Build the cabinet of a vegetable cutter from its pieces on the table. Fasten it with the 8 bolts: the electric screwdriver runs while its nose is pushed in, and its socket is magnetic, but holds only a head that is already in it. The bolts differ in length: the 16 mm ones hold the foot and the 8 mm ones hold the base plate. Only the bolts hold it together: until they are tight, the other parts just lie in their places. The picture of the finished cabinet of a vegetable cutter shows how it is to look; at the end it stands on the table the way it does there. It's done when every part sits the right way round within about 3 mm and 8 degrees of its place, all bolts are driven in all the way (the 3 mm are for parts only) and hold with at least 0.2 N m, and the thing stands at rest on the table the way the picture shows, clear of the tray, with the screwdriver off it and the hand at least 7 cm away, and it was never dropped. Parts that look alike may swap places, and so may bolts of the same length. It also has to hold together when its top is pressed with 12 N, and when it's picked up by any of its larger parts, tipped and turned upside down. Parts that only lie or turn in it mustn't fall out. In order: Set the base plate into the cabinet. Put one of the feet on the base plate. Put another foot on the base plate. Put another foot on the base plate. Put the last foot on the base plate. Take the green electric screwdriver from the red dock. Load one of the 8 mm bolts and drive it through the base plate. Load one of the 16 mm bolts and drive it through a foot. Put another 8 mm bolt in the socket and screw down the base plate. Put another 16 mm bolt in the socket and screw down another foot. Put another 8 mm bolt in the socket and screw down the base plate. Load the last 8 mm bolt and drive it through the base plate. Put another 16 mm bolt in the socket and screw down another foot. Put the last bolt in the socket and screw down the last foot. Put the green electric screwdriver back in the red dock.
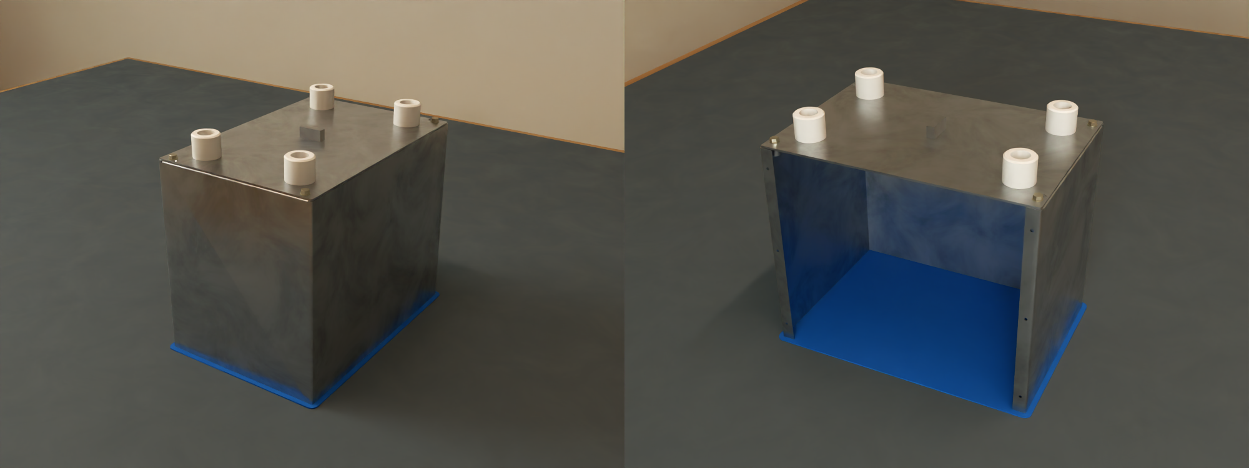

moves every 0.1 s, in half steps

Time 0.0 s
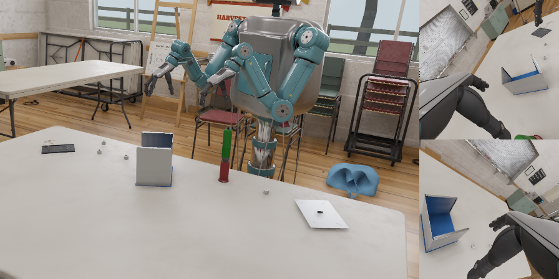C519 R452594667500600500417500444096t515488623i521606624m504606625e503591728 L511588617500600501583500556096t515512623i521394624m504394625e578594625

hold
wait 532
B500502502
B498508508
B495518517
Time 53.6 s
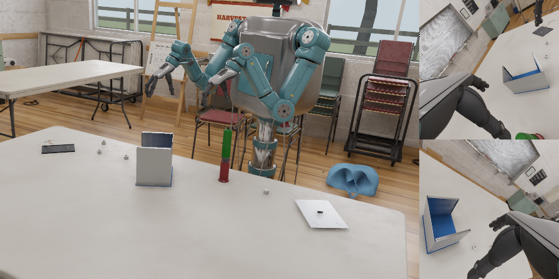C519 R454594664501600499418500443096t515488623i521606624m504606625e504590726 L514588615500600501582499557096t515512623i521394624m504394625e580594624

B492529527
B489539536
B486547544
B483554550
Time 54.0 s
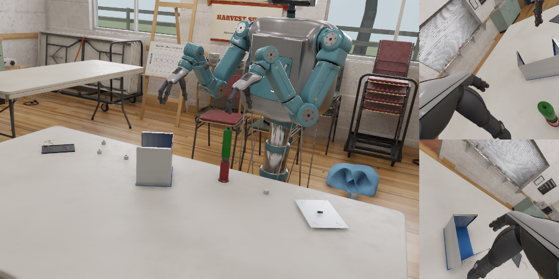C519 R473594637501600500426500433096t515488623i521606624m504606625e514590707 L539588595500600501575499566096t515512623i521394624m504394625e600594613

B482558555
B481561557
B481561558
B481560558
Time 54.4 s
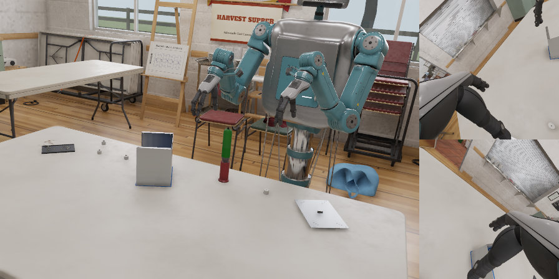C519 R508594601500600500439500421096t515488623i521606624m504606625e535590679 L580588572500600501562499579096t515512623i521394624m504394625e637594602

B482558555
B483554551
B486547545
B488539537
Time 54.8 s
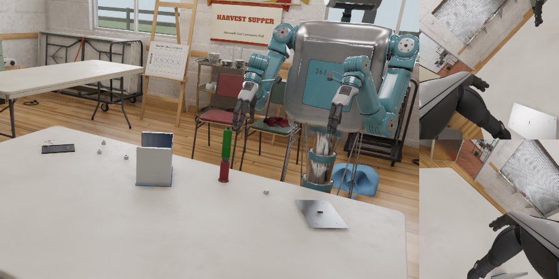C519 R542594577500600500451500413096t515488623i521606624m504606625e558590656 L618588559499600501549500587096t515512623i521394624m504394625e671594596

B491530528
B495520519
B498509509
hold
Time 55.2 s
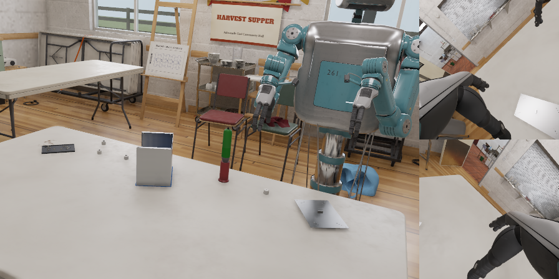C519 R554594570500600500455500410096t515488623i521606624m504606625e568590649 L630588556499600501545500589096t515512623i521394624m504394625e684594596

hold
hold
hold
hold
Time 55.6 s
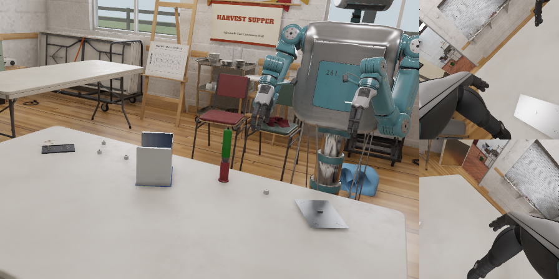C519 R553594571500600500455500411096t515488623i521606624m504606625e568591649 L629588557500600501545500589096t515512623i521394624m504394625e684594596

hold
hold
hold
hold
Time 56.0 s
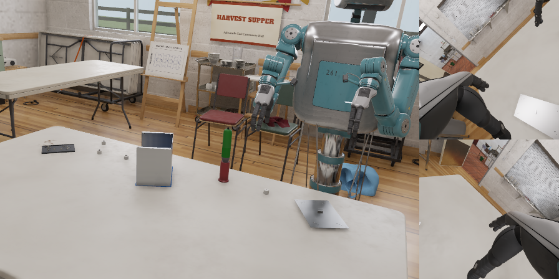C519 R553594571500600500455500411096t515488623i521606624m504606625e568591649 L629588557500600501545500589096t515512623i521394624m504394625e684594596

hold
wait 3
R500508500e500508500 L500508500e500508500
R500524500e500524500 L500524500e496524502
R500540500e500540498 L500538500e493542507
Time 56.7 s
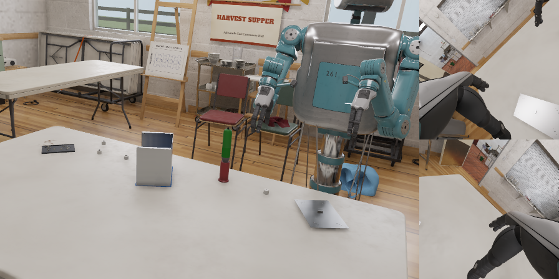C519 R553597571500600500455500411096t515488623i521606624m504606625e568593649 L629591557500600501545500589096t515512623i521394624m504394625e684596596

R500550500e498552496 L500548498e487554509
R500558500e497562494 L500558498e483562510
R500562500e497570492 L500564500e481570512
R500562500500500500500e495576489 L500564502500500500500e477576509
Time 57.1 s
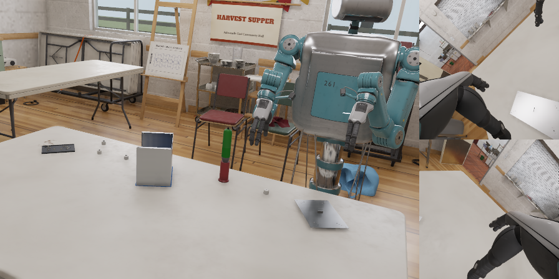C519 R553609571501600500455500411096t515488623i521606624m504606625e568604650 L629603556500600501545499589096t515512623i521394624m504394625e682607600

R500560500e490578485 L500560500e472578503
R500554500e488578483 L500556500e470578499
R500544500e488572479 L500544500e469572495
R500528500e488558479 L500528502e471558491
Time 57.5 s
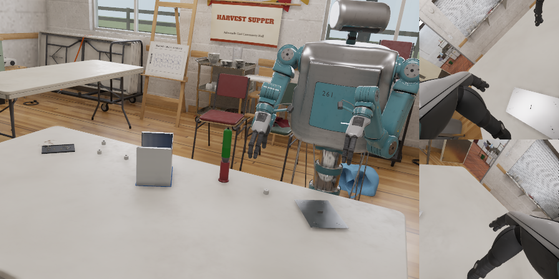C519 R553620571501600500455501411096t515488623i521606624m504606625e568615650 L629614556500600502545499589096t515512623i521394624m504394625e680618603

R500512500e488540481 L502512502e475540489
hold
hold
hold
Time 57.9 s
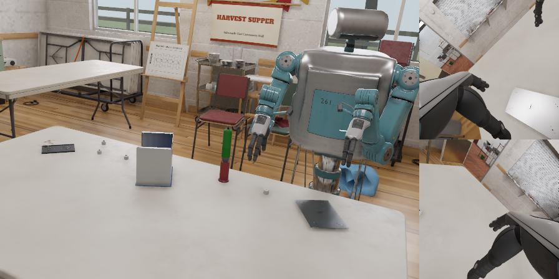C519 R553622571500600500455500411096t515488623i521606624m504606625e567620647 L629615556499600501545500589096t515512623i521394624m504394625e677623602

R500502502
hold
hold
hold
Rm500497500
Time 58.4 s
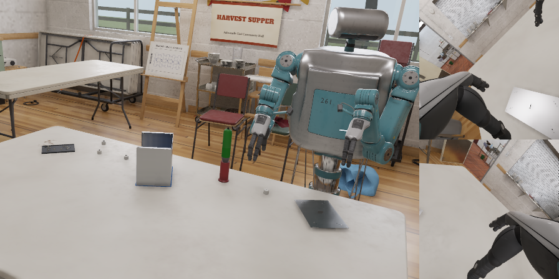C519 R553622571501600500455500411096t515488623i521606624m504606625e567620647 L629616557500600501545499589096t515512623i521394624m504394625e677623602

Ri498500500m500480498
Ri496500500m500453483
Ri495500500m502445459
Rm502462455
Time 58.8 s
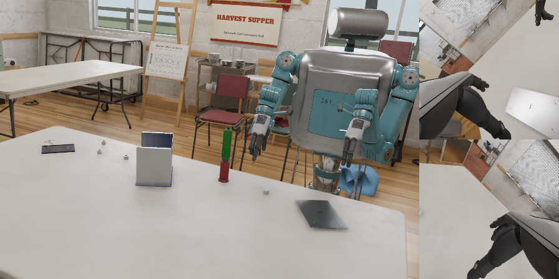C519 R553622571501600500455500411079t515488623i517606624m504558606e567620647 L629616556500600501545499589096t515512623i521394624m504394625e677623602

Ri498500500m502486468
hold
hold
hold
hold
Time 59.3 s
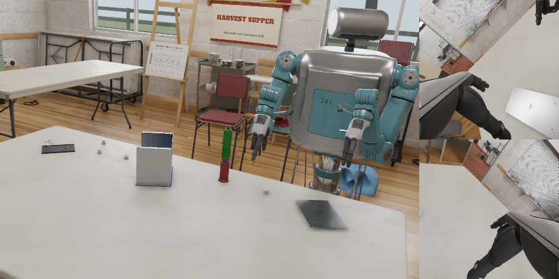C519 R553622571501600500455500411072t515488623i516606624m506544575e567620647 L629616556500600501545499589096t515512623i521394624m504394625e677623602

hold
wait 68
R514508496500496500500t500506501i500495501e493500509 L504498498503500508500e510502499
R533520492500492500500t500511501i500489501e490502515 L511496491508502517500e523506493
R553534488500486500500t500512501i500488501e486502522 L517496488511504525500e533508490
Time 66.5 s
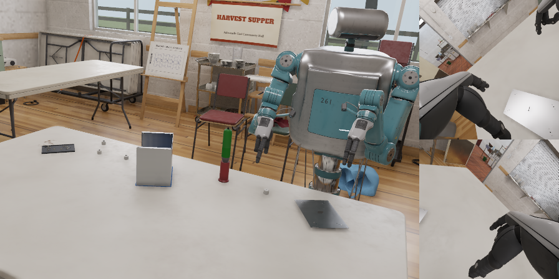C519 R556624570500600500458500409063t515494624i516599625m506544575e566620649 L630615556494600503546500589096t515512623i521394624m504394625e679624601

R569546484500482500500t500511499i500487495e494506521 L521496486513504529500e540508494
R575550484500482500500t500511493i500487487 L520496484513506531500e542508495
R577550483498482500500t500513485i500487483 L522494483514506533500e546508495
R579550483498480498500t501510484i501490488e511506507 L530492479513506531500e549506493
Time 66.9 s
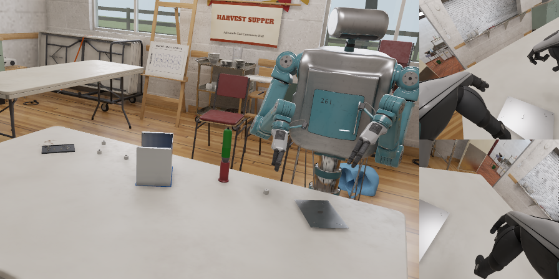C519 R574635566500600500472500404033t516513614i516578610m506544575e568622652 L634614553470594515550502587096t515512623i521394624m504394625e688625600

R577548483500478498500t501509489i501490495e500500504 L537490472511510529500e555502486
R575550484500480500500t501511495i501490499e506500497 L542484465502512518500e566494464
R578552481500480500500t501510498i501495500e503498492 L548480460492514499500e578482439
R578550481500480498500t501510499i501495500e503496488 L546480463486514483500e576468425
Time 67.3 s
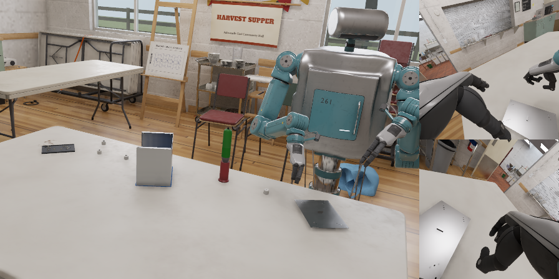C519 R590646562500600500487500401017t517524606i517569608m506544575e569622651 L643610545465592517557506582096t515512623i521394624m504394625e702624592

R577550483500480498500t500501500i501497499e498494484 L537482470483512476500e566462426
R577550485498480498500t500503498i502491496m500500497 L531484474483510472500e557458431
R577550485498480500500t501512495i503483492 L533484472483510472500e553452436
R569544486500484500500t502519492i504480490m500500497 L537484468485512472500e558444439
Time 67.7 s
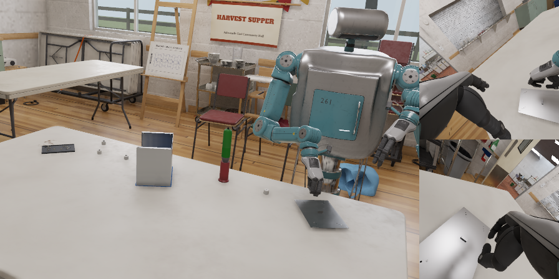C519 R607657559500600500501500400001t518534603i520555602m506544572e572622647 L652607538486599507565504576096t515512623i521394624m504394625e715615577

R555534488500486498500i502488495m500500497 L542480463485516473500e566434442
R533522492t499492503i497513507m500500502 L544480463488516479500e568436456
R514510496500496500500t499491504m500500502 L541484467492514487500e559446473
Rt499491504 L528488477497508494500e541464487
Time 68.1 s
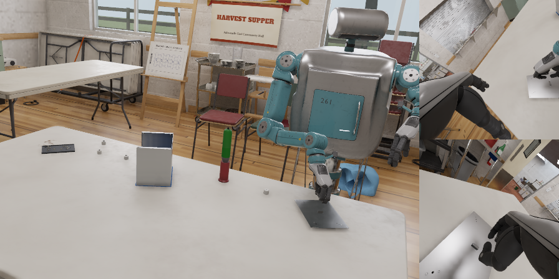C519 R613661557500600500506500400006t518532605i518562607m506544573e576622645 L661603531500600500573500569096t515512623i521394624m504394625e728602568

Rm500500502
L502500498
Rt500499501
hold
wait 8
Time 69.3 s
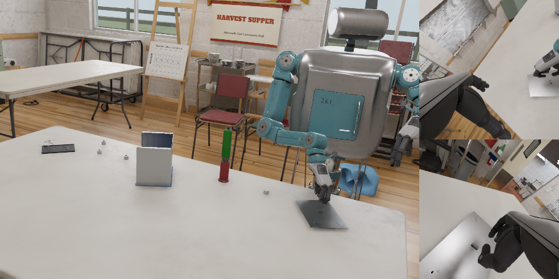C519 R613661557500600500506500400010t517529607i518564607m506544574e576622645 L661603530500600501573500568096t515512623i521394624m504394625e731600567

hold
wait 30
R502512500
R504530502
R504542502
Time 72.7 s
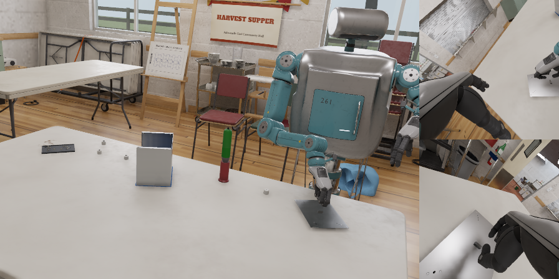C519 R613665557500600500506500400010t517529607i518564607m506544574e576622645 L661603530500600501573500568096t515512623i521394624m504394625e731600567

R504548502498498500500
R504542502
R502532500
R500520500
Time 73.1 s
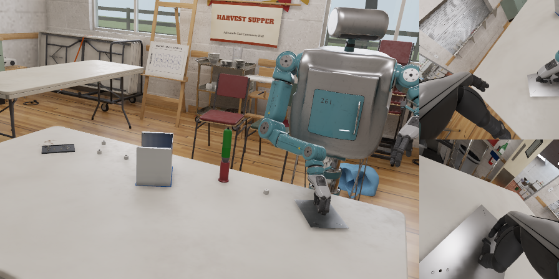C519 R614673557500600499507499400010t517529607i518564607m506544574e578623647 L661603530500600501573500568096t515512623i521394624m504394625e731600567

R500514500
R500510500
hold
hold
Ri500501501
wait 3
Rt500505500i500496500
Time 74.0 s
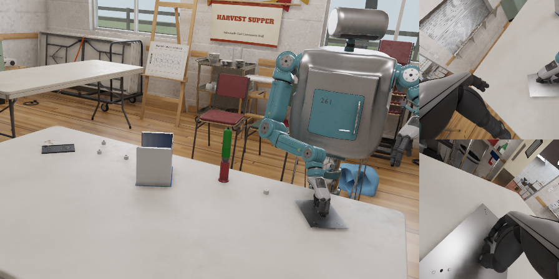C519 R614674557500600499507499400010t517529606i518564607m506544574e578623647 L661603530500600501573500568096t515512623i521394624m504394625e731600567

hold
Ri500495500
R500502502i500496500
Rt500501500i500496500
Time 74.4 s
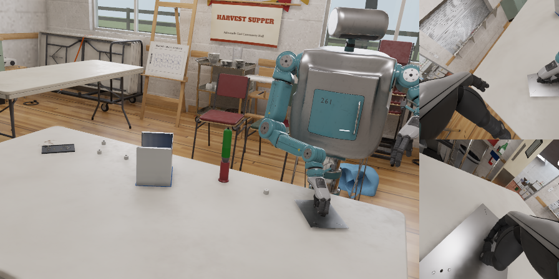C519 R614674557500600499507499400002t517534606i518559607m506544574e578623647 L662603530500600501573500568096t515512623i521394624m504394625e731600567

Rt500502500i500496500
Rt500502500i500496500
Rt500503500i500496500
Ri500501500
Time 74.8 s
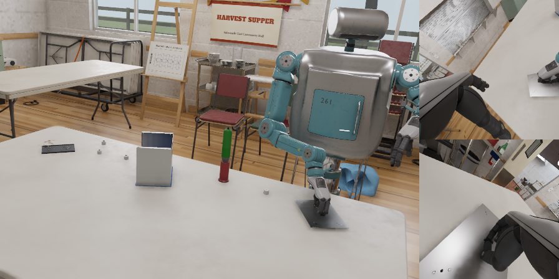C519 R614674557500600499507499400000t517537606i519555608m506544574e578623647 L662603530500600501573500568096t515512623i521394624m504394625e731600567

Rt501503500
Rt501501499i501497499
Rt501507495i502490495m500500497
Rt502513491i503484491
Rt502515490i503484489m500500497
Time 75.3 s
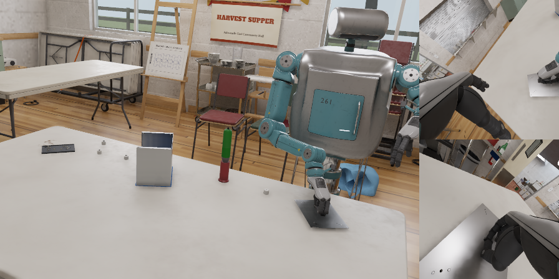C519 R614674557500600499507499400000t518538606i519555607m506544572e578623647 L661603530500600501573500568096t515512623i521394624m504394625e731600567

Rt502516490i503483489m500500497
R500500502m500500497
R500494502502500500500m500500497
R500488502m500500497
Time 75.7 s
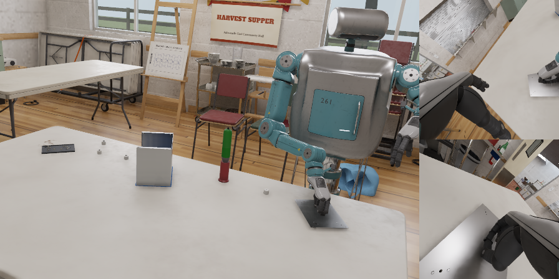C519 R614674558500600500507500400000t518538606i519554608m506544568e578623647 L661603530500600501573500568096t515512623i521394624m504394625e731600567

R500482500m500500497
R500474498m500500497
R502464498m500500497
R500460498e489494493
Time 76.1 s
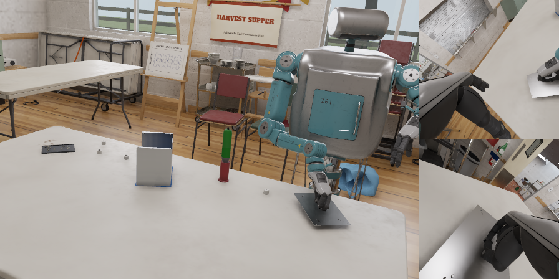C519 R614669558500600500507500400000t517538606i519554608m507544565e578623647 L661603530500600501573500568096t515512623i521394624m504394625e731600567

R500458500m500501498
R500468500
hold
R500496500
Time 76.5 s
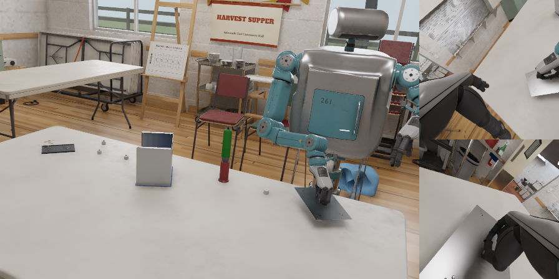C519 R614663558500600500507500400000t517538606i519554608m507545563e576622645 L661603530500600501573500568096t515512623i521394624m504394625e731600567

hold
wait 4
Ri504483487
hold
hold
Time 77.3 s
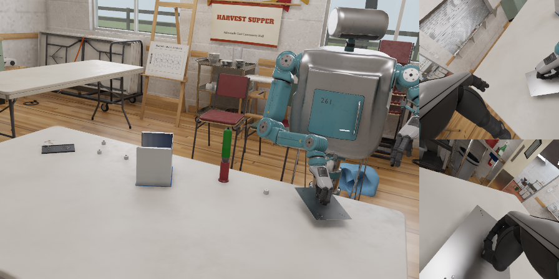C519 R614663558500600500507500400000t517538606i519554608m507545563e576622645 L661603530500600501573500568096t515512623i521394624m504394625e731600567

hold
hold
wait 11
B500495500
B499482500
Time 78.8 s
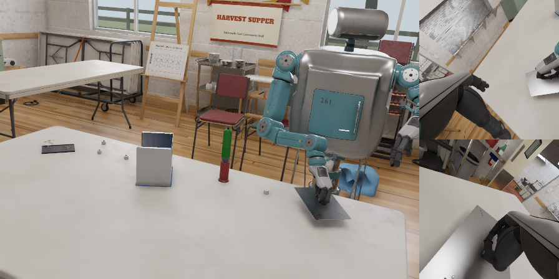C519 R613663558500600500507500400000t517538606i519554608m507545563e576622646 L661603530499600501573500568096t515512623i521394624m504394625e730600567

B498467500
B497455501
B497447501
B497444501
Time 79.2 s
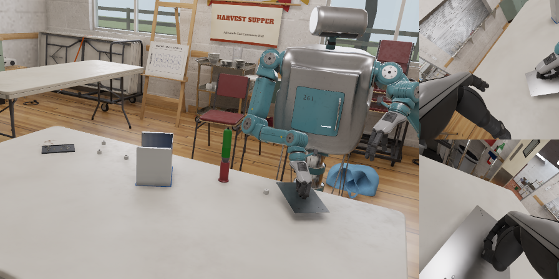C519 R595663569500600500507500400000t517538606i519554608m507545563e560622655 L643603541500600501573500569096t515512623i521394624m504394625e714600577

B497446501
B497454500
B498466500
Rt504516490 B499480500
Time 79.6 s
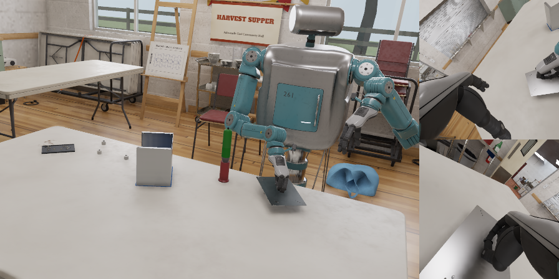C519 R578663578501600500507500400000t517538606i519554608m507545563e542622665 L626603551500600500573500569096t515512623i521394624m504394625e696600587

R504498498
hold
hold
hold
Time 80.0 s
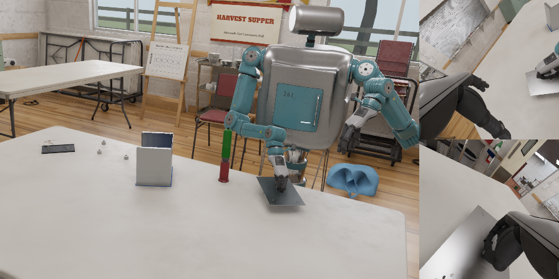C519 R578663578500600500508500400000t517538606i519554608m507545563e540622666 L626603550500600501573500569096t515512623i521394624m504394625e695600588

hold
Ri504483486
hold
hold
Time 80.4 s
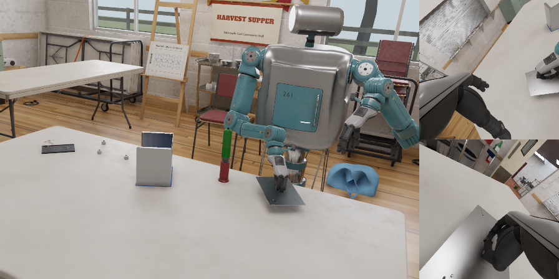C519 R578663578500600500507500400000t517538606i519554608m507545563e540622666 L626603551500600501573500569096t515512623i521394624m504394625e695600588

hold
hold
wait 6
Rt503516491
hold
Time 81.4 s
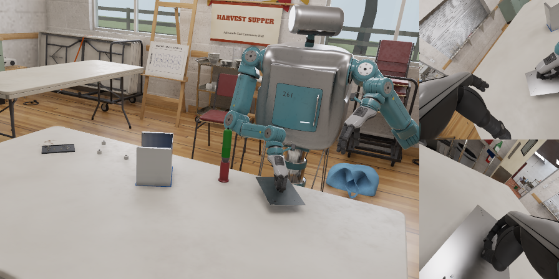C519 R578663578500600500507500400000t517538606i519554608m507545563e540622666 L626603551500600501573500569096t515512623i521394624m504394625e695600588

hold
hold
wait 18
Rt504515491
hold
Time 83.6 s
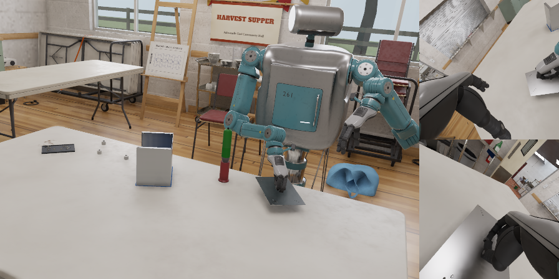C519 R578663578500600500507500400000t517538606i519554608m507545563e540622666 L626603551500600501573500569096t515512623i521394624m504394625e695600588

hold
hold
hold
hold
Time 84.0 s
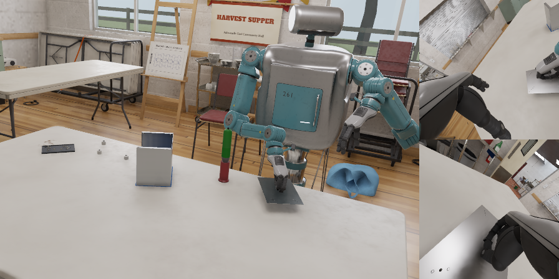C519 R578663578500600500507500400000t518538606i519554608m507545563e540622666 L626603551500600501573500569096t515512623i521394624m504394625e695600588

hold
R500494500
R498472500
R496446500
